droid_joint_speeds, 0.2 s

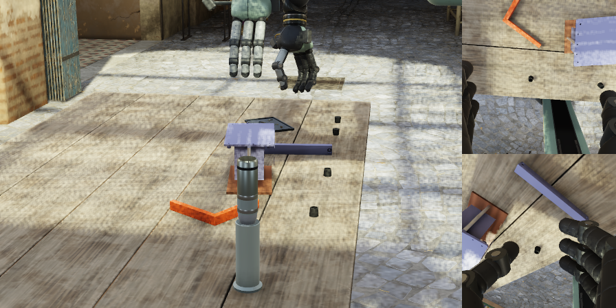R joints 95 61 -122 119 -50 2 -85, 412 -227 180, -3 31 -95, -67 -71 -22, 42, tips 0 -30 145, 23 29 147, 0 29 147, -23 29 147. L joints 118 39 -122 122 -67 11 -100, 446 188 308, 0 0 -100, 0 -100 0, 126, tips 0 76 145, 23 -74 147, 0 -74 147, -23 -74 147. Torso joints 845. Camera 193 1647 568, 19 -94 -29, -98 -20 -1

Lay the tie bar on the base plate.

[0.04, -0.37, -0.12, 0.21, -0.25, -0.50, -0.84, 0.66, 0.000, 0.000, 0.000, 0.000, 0.000, 0.000, 0.000, 0.000, 0.000, 0.000, 0.000, 0.000, 0.06, 0.01, 0.03, 0.02, -0.04, 0.07, 0.01, 0.00, 0.000, 0.000, 0.000, 0.000, 0.000, 0.000, 0.000, 0.000, 0.000, 0.000, 0.000, 0.000, -0.029]
